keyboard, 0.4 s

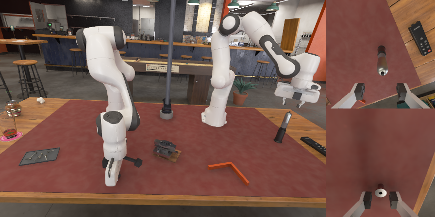R -165 573 551, 0 100 0, 3 0 -100, 30. L 776 340 916, 0 100 1, 88 0 -48, 55. Camera 597, 3 41 91, 100 -6 0

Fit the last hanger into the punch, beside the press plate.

R> x19
